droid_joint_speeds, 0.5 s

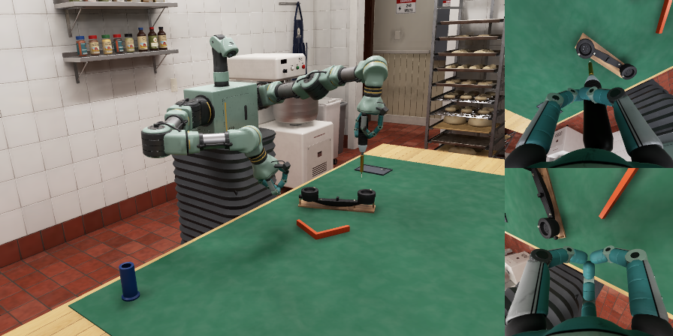R joints 86 61 -89 112 -96 71 -39, 470 -207 138, 9 52 -85, -39 -77 -51, 6, tips 0 -11 132, 9 5 132, -10 6 132. L joints 107 -7 -131 9 -92 131 -128, 645 95 279, -8 0 -100, -9 -100 1, 30, tips 0 -9 137, -6 -17 142, -41 3 143. Torso joints 301. Base. Camera 1362 -1348 671, -63 72 -30, 76 65 -5

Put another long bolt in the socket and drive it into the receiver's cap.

[0.00, 0.00, 0.00, 0.00, 0.00, 0.00, 0.01, 0.96, 0.000, 0.000, 0.000, 0.000, 0.000, 0.000, 0.000, 0.000, 0.000, 0.00, 0.00, 0.00, 0.00, 0.00, 0.00, 0.00, 0.89, 0.000, 0.000, 0.000, 0.000, 0.000, 0.000, 0.000, 0.000, 0.000, 0.000, 0.000, -0.072, 0.000]
